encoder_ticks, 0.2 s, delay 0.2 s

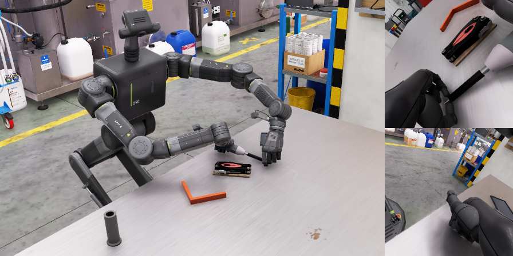R joints 67 2 -58 68 92 -89 -53, 430 104 -5, -27 1 -96, -39 91 12, 0, tips 55 100 78, 21 40 76, 5 38 76, -11 36 75, -29 51 80. L joints 92 32 -95 56 121 -56 -59, 647 173 -5, 0 0 -100, -33 94 0, 5, tips 17 -33 106, 18 -61 107, 7 -44 67, -10 -42 58, -21 -41 53. Torso joints 179. Base. Camera 1614 -1186 973, -64 63 -44, 72 70 -5
2808,2067,1390,2821,3091,1039,1445,0,55,100,78,21,40,76,5,38,76,-11,36,75,-29,51,80,3096,2409,968,2680,3430,1413,1373,5,17,-33,106,18,-61,107,7,-44,67,-10,-42,58,-21,-41,53,179,0,0,2048

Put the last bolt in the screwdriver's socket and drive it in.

2809,2067,1390,2822,3091,1038,1445,0,55,100,78,21,41,75,5,39,73,-12,37,72,-29,50,79,3098,2412,967,2687,3427,1414,1379,9,18,-31,106,18,-62,107,7,-43,74,-10,-40,65,-21,-40,59,179,0,0,2048
